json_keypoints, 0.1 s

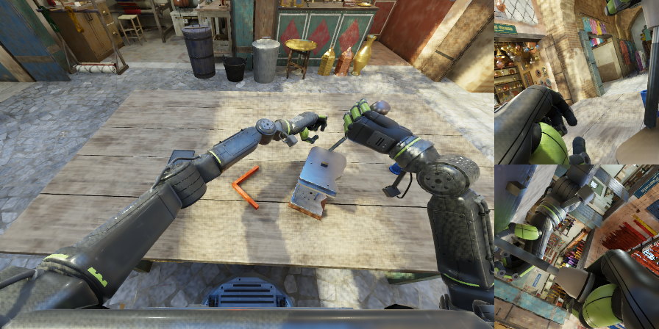R 496 -285 293, 99 -14 -4, 14 99 8, 0, tips 15 41 123, 21 49 124, 6 44 122, -12 47 122, -28 52 109. L 585 -264 150, 6 -74 -67, -51 55 -66, 7, tips 18 -31 106, 18 -63 108, 6 -43 74, -9 -40 66, -21 -39 60. Base. Head 0 50. Camera 99 -3 563, 64 0 -77, 0 -100 0
{"right": {"points": [376.7, -268.4, 297.4, 494.1, -294.5, 292.1, 496.9, -274.7, 293.8], "thumb": [15.2, 41.4, 123.1], "index": [20.7, 48.7, 123.6], "middle": [5.6, 43.9, 121.9], "ring": [-12.4, 46.7, 121.8], "little": [-27.7, 51.7, 109.4]}, "left": {"points": [577.8, -174.5, 230.1, 577.7, -256.4, 141.4, 591.4, -271.3, 159.2], "thumb": [17.7, -31.2, 106.3], "index": [17.7, -63.2, 107.5], "middle": [5.9, -43.2, 73.8], "ring": [-9.5, -40.1, 66.2], "little": [-21.4, -39.0, 59.8]}, "base": [0.0, 0.0, 0.000], "head": [0.001, 0.872]}

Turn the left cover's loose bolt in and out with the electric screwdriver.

{"right": {"points": [376.6, -277.7, 296.6, 496.2, -291.2, 292.2, 496.8, -271.3, 293.2], "thumb": [18.1, 66.5, 111.9], "index": [19.2, 28.5, 112.5], "middle": [5.3, 41.0, 120.1], "ring": [-12.4, 46.6, 121.8], "little": [-27.3, 51.6, 109.4]}, "left": {"points": [577.8, -174.5, 230.2, 577.6, -256.3, 141.3, 591.5, -271.4, 159.4], "thumb": [18.0, -30.6, 106.2], "index": [17.8, -63.3, 107.5], "middle": [5.7, -43.4, 74.0], "ring": [-9.5, -40.1, 66.3], "little": [-21.0, -39.5, 59.3]}}
